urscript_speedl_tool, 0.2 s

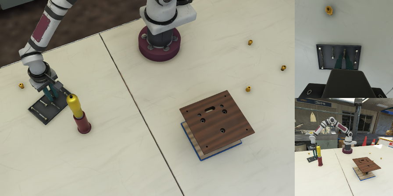R -347 982 563, 0 100 0, 68 0 73, 11. Camera 1005, 0 87 49, 100 0 0

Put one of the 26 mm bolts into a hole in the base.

speedl(in_tool([0.007, 0.000, -0.075, 0.00, 0.00, 0.00]), a=5)
rq_move(254)
